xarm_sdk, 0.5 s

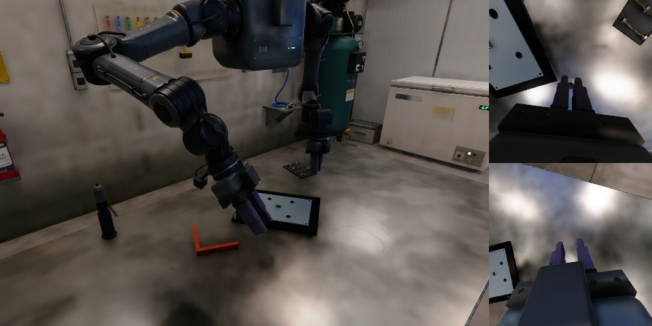R 488 -420 263, 47 29 -83, 52 -86 0, 26. L 194 130 119, 0 0 -100, -13 99 0, 13. Base. Camera 850 -740 608, -73 56 -40, 61 79 -1
right.set_servo_cartesian([487.8, -419.9, 262.6, -179.9, -33.4, 31.0])
right.set_gripper_position(235)
left.set_servo_cartesian([193.8, 129.7, 118.7, 179.9, -0.2, -172.7])
left.set_gripper_position(117)
base.move(0.0, 0.0, 0.0)

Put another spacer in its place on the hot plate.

right.set_servo_cartesian([486.6, -419.8, 262.0, -179.9, -33.3, 31.0])
left.set_servo_cartesian([192.2, 129.6, 118.5, 180.0, -0.3, -172.7])
left.set_gripper_position(0)
base.move(13.0, -120.1, -9.0)
